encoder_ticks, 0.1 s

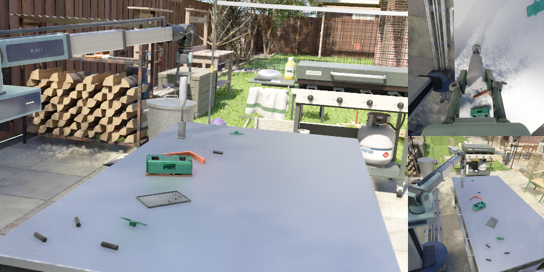R joints -55 96 237 237 0 -97 137, 576 765 281, 0 2 -100, 99 15 0, 37. Torso joints 675. Base. Camera 1148 -1490 555, -19 95 -23, 98 21 5
1420,3145,237,237,2053,950,3603,37,675,0,0,2048

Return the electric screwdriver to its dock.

1420,3122,235,235,2053,973,3602,1,675,0,0,2048
